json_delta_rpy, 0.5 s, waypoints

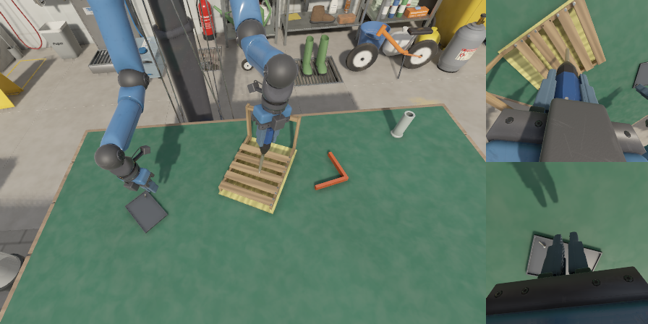R 433 -390 64, 0 18 -98, 74 66 12, 11. L 611 -10 251, -2 -15 -99, -10 -98 15, 34. Base. Camera 994 -290 802, -52 26 -81, 53 85 -6

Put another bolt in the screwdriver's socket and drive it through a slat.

{"right": {"position": {"x": -14.5, "y": -50.6, "z": -21.3}, "rotation": {"roll": -9.9, "pitch": 0.0, "yaw": 11.1}}, "left": {"position": {"x": 49.5, "y": 37.6, "z": -5.6}, "rotation": {"roll": 8.8, "pitch": -0.5, "yaw": -1.8}, "grip": 0.25}, "base": {"forward": -0.1, "left": 0.0, "turn_left": 0.0}}
